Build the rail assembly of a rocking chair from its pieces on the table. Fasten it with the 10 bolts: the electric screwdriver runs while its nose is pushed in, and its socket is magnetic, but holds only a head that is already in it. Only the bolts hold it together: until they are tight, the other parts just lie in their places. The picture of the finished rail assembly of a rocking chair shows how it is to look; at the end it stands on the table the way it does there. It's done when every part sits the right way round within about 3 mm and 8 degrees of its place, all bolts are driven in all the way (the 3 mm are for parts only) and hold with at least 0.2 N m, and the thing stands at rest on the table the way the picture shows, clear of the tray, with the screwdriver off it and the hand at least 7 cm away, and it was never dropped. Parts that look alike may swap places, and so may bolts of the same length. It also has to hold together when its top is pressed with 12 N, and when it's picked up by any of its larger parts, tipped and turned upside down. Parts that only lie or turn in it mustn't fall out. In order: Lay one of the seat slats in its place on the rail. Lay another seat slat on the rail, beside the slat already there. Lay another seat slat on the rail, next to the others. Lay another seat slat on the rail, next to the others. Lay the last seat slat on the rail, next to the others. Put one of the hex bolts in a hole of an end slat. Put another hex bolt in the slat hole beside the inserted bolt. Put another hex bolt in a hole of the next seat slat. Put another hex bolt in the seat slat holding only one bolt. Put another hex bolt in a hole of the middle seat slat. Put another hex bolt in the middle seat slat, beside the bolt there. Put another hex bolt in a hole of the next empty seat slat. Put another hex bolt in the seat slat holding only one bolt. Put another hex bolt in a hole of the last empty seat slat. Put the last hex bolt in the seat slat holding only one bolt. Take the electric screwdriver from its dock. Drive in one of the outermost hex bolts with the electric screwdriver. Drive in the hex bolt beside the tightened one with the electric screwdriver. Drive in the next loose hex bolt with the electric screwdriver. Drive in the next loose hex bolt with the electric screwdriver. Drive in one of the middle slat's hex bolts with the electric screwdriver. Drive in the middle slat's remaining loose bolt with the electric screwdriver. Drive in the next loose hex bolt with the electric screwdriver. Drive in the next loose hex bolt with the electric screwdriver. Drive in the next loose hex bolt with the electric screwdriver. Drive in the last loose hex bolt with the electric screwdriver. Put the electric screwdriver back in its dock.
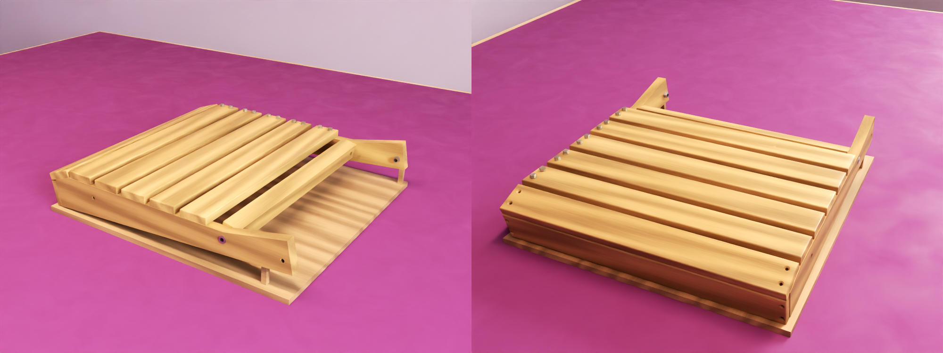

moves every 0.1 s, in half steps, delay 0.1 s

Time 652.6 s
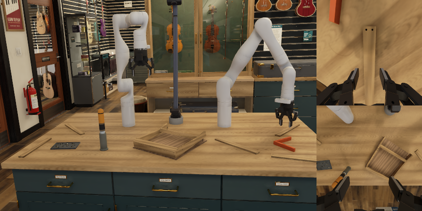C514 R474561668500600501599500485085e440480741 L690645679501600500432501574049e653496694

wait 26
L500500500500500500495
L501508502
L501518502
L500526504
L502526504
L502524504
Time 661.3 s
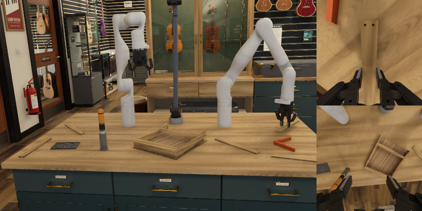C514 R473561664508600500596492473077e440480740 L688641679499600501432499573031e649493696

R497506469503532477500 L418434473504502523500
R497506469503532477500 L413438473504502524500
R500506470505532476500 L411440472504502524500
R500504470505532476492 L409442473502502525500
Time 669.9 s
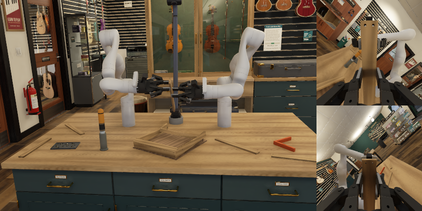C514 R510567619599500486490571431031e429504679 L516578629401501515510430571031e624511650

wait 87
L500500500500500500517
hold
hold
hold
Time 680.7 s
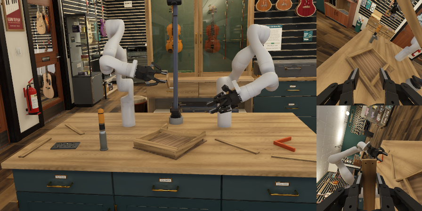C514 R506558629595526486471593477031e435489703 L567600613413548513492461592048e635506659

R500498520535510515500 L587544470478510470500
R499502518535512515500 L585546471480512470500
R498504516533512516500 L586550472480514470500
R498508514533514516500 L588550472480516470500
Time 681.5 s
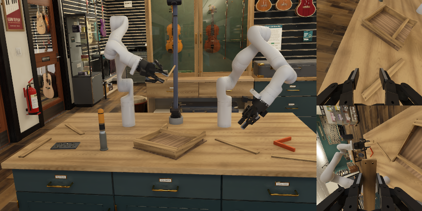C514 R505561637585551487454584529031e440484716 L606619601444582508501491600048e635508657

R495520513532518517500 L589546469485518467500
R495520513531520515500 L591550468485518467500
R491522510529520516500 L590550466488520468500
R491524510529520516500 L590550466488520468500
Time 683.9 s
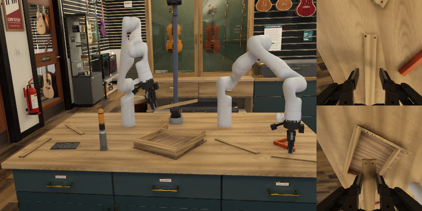C514 R490601642520598499528496596031e458487712 L655644583501600500537500593048e632520644

R478566495508534518500
R475572494506532519500
R473580494506532519500
R475582494504532518500
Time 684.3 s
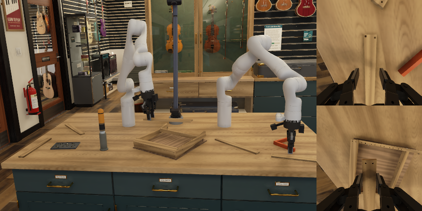C514 R484618640505600502554496584031e470493703 L655644583501600500537500593048e632520644

R480574494502528514500
R485560496500520511500
R493546499501510506500
R498536501499504503500
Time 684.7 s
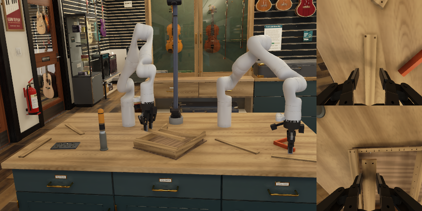C514 R481632639497600503566500575031e478500696 L655644583501600500537500593048e632520644

R500524500
hold
hold
hold
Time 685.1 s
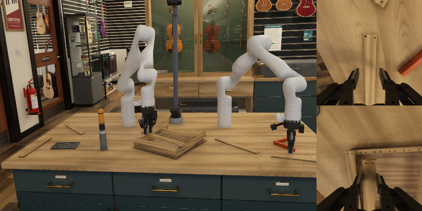C514 R481635639497600503567500574031e479501695 L655644583501600500537500593048e632520644

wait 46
R498502501 L500504500500500500495
R495506504 L499514503
R490508507 L499524503
R487510510 L499530503
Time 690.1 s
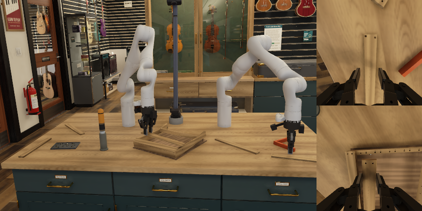C514 R480636639497600503567500575031e479501694 L655646583501600500537500593043e632521643

R485510511 L499526503
R487510510 L499522503
R492510506 L501516502
R497510503 L500510500
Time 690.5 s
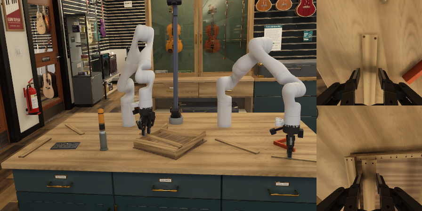C514 R478638641497600503567500574031e478500694 L655651583501600500537500593043e633522642

R499512503 L500506500500500500479
R500512500
R499510498
R497510499
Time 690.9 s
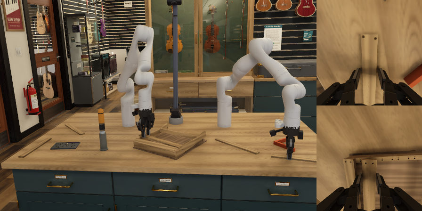C514 R477640641497600502567500575031e478501693 L655653584501600500537500593043e633523641

R499506498
R500506500
hold
hold
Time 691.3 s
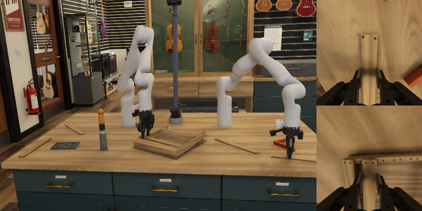C514 R477641641497600502567500575031e478502692 L655653584501600500537500593031e633523641

hold
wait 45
L500496500
R501500502 L500484500
R502500504501500502515 L498466501
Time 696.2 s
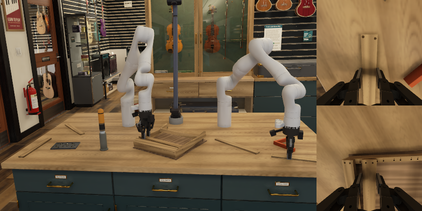C514 R477641641497600502567500575031e478502692 L655653584501600500537500593031e633523641

R502500504501500502512 L488440503500498504500
L470424507502494510500
L442422513504488518500
L415432521507484525500e490468526
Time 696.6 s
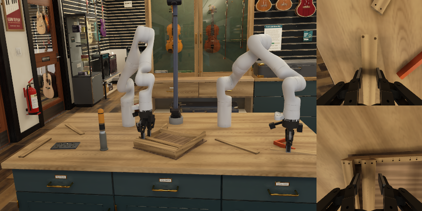C514 R477641642497600502567500575043e479502692 L653641584498600500535501594031e632517646

L405440527509480529500
L403440528508480532500
R498500501496500502500 L404442530509482531500
R495498504494498505500 L404442530510482533500
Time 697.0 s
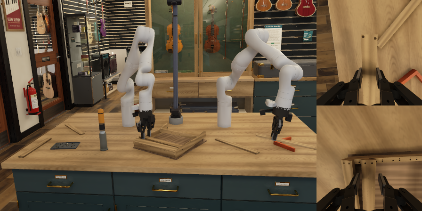C514 R477642642496600502567501575043e479502693 L632627590476597503521502598031e631509654

R495496509487494510500 L401446529512482532500
R494496511482492514500 L403450528514480531500
R492496512481494517500 L399450528515482533500
R491494510482494514500 L401448529515482533500e496486515
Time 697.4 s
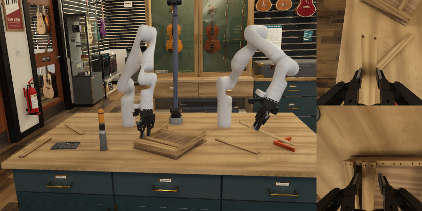C514 R476641643490599494564511576043e482500698 L614617595458590506509497600031e631506658

R495496509485494511500 L402450531517482532500
R495498504491496509500 L400452532518484531500
R494500496 L401452529518484531500
R488502492 L402452526518486531500
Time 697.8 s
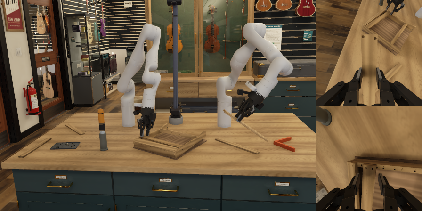C514 R475641645482597484559524577043e489500706 L590605603436576510497485599031e629503661

R488500488 L402452526518486531500
R491500489 L400452527520486530500
R491500489 L399452530521488532500
R492500493 L398452530523488531500
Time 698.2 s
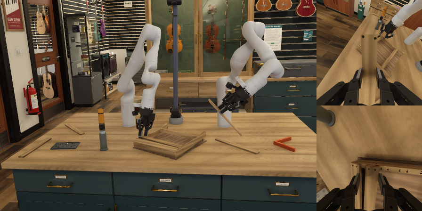C514 R473641643482597484559524577043e488500705 L572597608422561512492471595031e629502663

R495500494 L398454530523490531500
L398454530523490531500
R499500498 L402460531525492531500e487506486
L403462533525492531500
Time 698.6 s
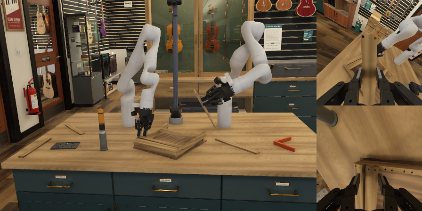C514 R472641641482597484559524577043e487500704 L551587614410540514493455589031e628501662

L400464532525494532500
R500496500 L399464530527494532500
R501490502 L403470528526496528500
R503480503 L415474525520498526500
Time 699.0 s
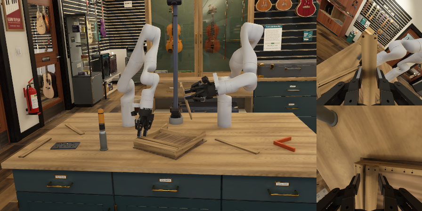C514 R472640641482597484559524577043e487500704 L530579621403517515501438578031e625505657

R503474503 L438484519515498519500
R503464501499500498500 L465490509509498511500
R505446502500502489500 L485496505
R511436504500502480500 L496500502503500501500
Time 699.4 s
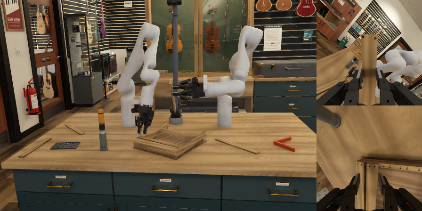C514 R472634642483597483560524577043e483495709 L516574625401501515510430571031e622509651

R519444509500502471500
R525458513500502465500
R526466510500502461500
R527468507500502461505
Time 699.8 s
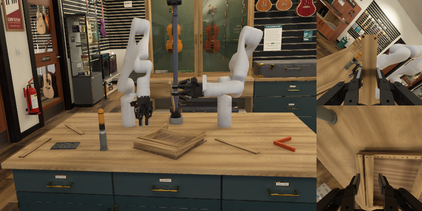C514 R477622644504598483565511576043e465487714 L516574625401501515510429570031e622509651

R526472510500502461500
R526474510500502461500
R525476511502502460500e436494494
R528478509502502460500e433496486
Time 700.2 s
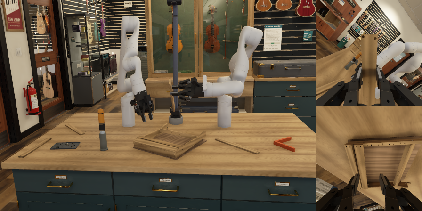C514 R482617645527595482566495575048e455485715 L516574625401501515510429570031e622509651

R526478510502502460500
R526480510502502460500
R526480510502502460500
R526482510504502459500
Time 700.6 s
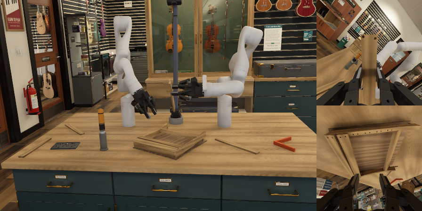C514 R489611648554582483563474573048e443485712 L516574625401501515510429570031e622509651

R526482508503502457500
R526482508503500457500
R525482511504500459500
R525484511504500459500
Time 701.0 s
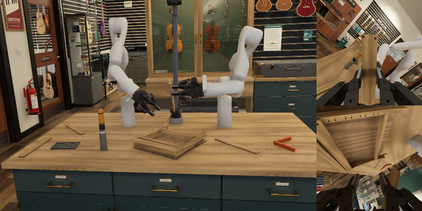C514 R494606650575564483553456573048e436489702 L516574625401501515510429570031e622509651

R525486511504500459500
R524488509504500459500
R525488511504500459500e448556418
R525492511504500459500
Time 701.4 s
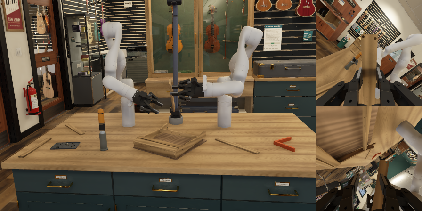C514 R499602652590541484539442571048e428498687 L516574625401501515510429570031e622509651

R525494511504498459500
R525496513504498461500
R522498510503498463500
R519502509503498468500
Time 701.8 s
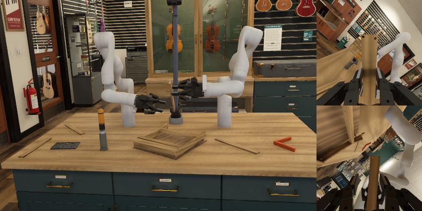C514 R504600654598515486521432570048e419514671 L516574625401501515510429570031e622509651

R513502505502500475500
R509500505502500484500
hold
hold
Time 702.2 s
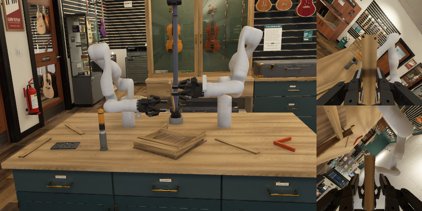C514 R506600655599500486510429570048e415524663 L516574625401501515510429570031e622509651

hold
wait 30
R500500500500500500495
R509500500
R521500497502500499500
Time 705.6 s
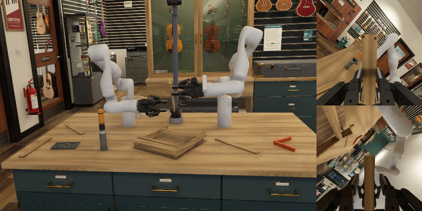C514 R506600655599500486510429570042e416524663 L516574625401501515510429570031e622509651

R530500498
R532502494
R529500496500502500500
R524500496
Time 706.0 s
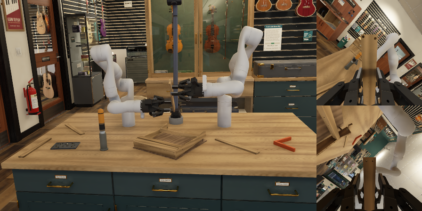C514 R512600654599500486510428569043e419524661 L515574625401501515510429570031e622509651

R514500498
R509500500
R504500500
hold
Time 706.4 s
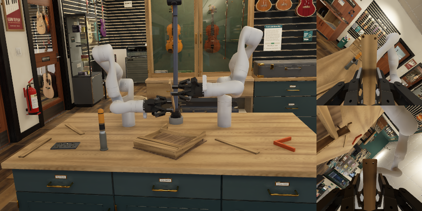C514 R515600654599500486510428569043e421525661 L516574625401501515510429570031e622509651

hold
R500500500500500500479
hold
hold
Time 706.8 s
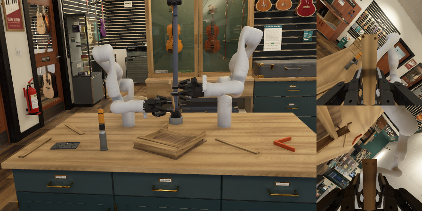C514 R515600654599500486510428569035e422525661 L516574625401501515510429570031e622509651

hold
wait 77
L500500500500500500518
hold
hold
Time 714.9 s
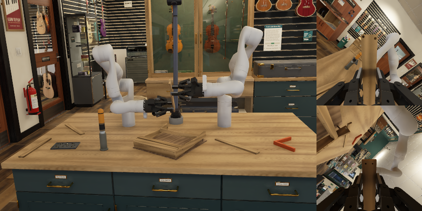C514 R515600654599500486510428569031e422525661 L516574625401501515510430570031e622509651

hold
hold
hold
hold
L508502499
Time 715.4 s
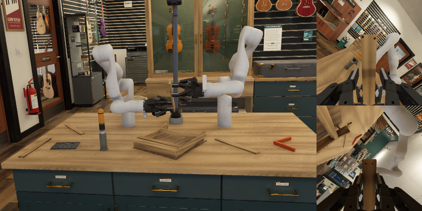C514 R515600654599500486510428569031e422525661 L516574625401501515510430570049e622509651

L523502496
R489498500 L549502498503500497500
R477498502 L574500504506500493500
R468490501500500509500 L582500516512498484500
